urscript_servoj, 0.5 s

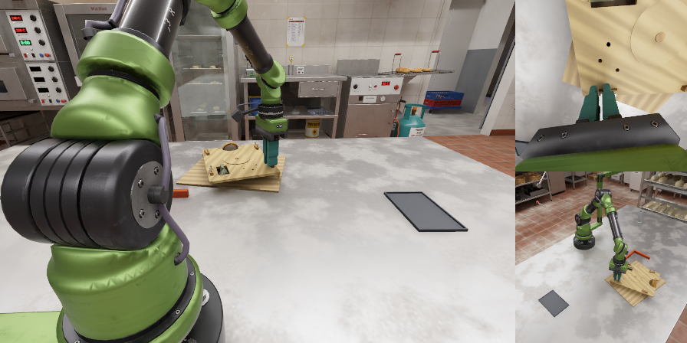R joints 8 40 -19 89 -3 63 20, 444 -175 58, 0 0 -100, 93 37 0, 11. Camera -174 -122 314, 90 -2 -43, -3 -100 -1
servoj([0.1462, 0.6925, -0.3251, 1.5555, -0.0442, 1.0943, 0.3410])
rq_move(224)

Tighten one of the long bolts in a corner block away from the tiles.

servoj([0.2823, 0.6661, -0.1388, 1.5671, -0.1847, 1.0670, -0.3178])
